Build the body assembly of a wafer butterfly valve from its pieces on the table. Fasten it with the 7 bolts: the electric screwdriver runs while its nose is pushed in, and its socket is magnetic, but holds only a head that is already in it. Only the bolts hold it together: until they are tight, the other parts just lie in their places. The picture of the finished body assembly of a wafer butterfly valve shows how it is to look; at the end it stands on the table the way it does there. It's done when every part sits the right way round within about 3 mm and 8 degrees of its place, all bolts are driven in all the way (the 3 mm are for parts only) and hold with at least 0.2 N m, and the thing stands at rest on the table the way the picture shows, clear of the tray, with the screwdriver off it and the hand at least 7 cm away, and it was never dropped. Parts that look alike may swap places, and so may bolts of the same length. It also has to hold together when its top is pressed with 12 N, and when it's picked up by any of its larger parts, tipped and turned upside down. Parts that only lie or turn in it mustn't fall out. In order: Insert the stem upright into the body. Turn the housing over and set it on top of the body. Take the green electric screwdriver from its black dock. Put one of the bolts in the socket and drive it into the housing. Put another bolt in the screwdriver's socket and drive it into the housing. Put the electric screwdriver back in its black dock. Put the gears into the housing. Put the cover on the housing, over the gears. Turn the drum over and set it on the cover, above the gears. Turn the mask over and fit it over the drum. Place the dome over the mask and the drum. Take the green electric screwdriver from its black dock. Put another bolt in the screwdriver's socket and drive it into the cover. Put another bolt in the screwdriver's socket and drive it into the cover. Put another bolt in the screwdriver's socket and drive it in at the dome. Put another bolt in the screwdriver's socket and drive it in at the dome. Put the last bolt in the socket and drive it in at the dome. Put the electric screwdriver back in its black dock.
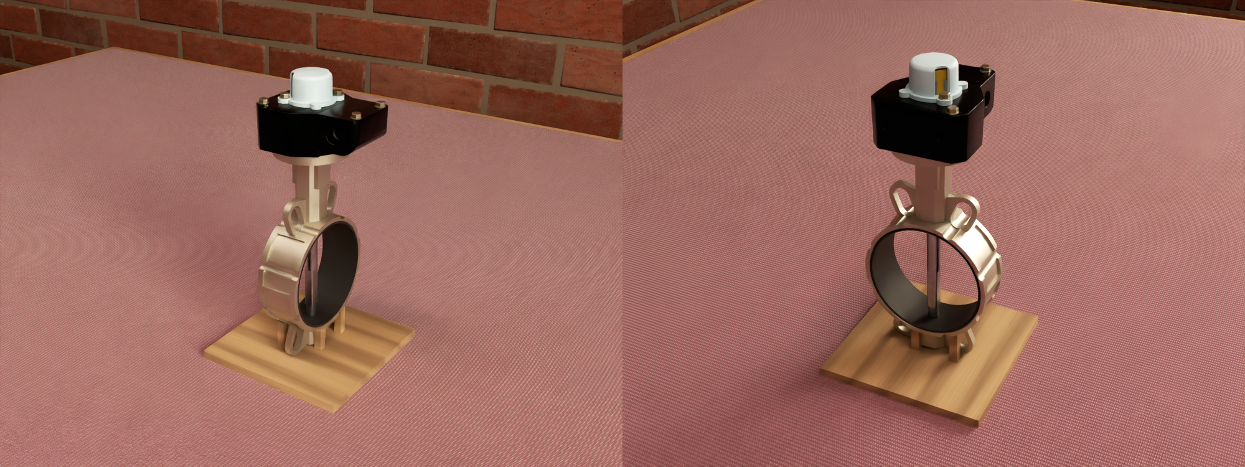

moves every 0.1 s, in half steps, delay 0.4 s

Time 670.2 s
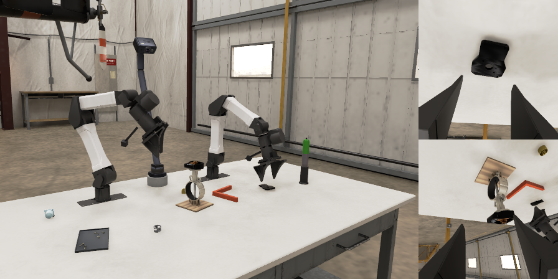C510 R454572581566575496506501600075 L573616646524593472587492548075

L505522486505502506500
hold
L508500486
hold
hold
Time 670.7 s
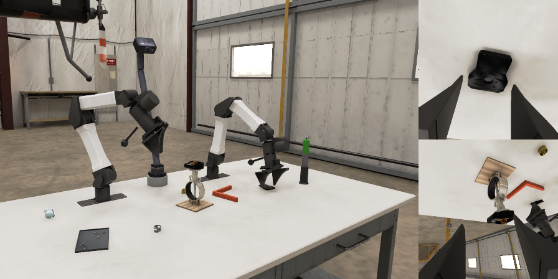C510 R454572581566575496506501600075 L573625645516596478588496547075

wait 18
L503502492502502501474
hold
hold
hold
hold
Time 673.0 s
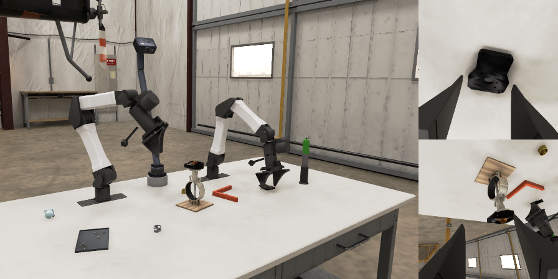C510 R454572581566575496506501600075 L573625644516596478589496546075

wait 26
L503500492
L506488492498500499500
L509474492496500495500
L506456492496498495500
L505438491498494493500
L494422488499486494500
L484414482498478496500
L459428481501466498500
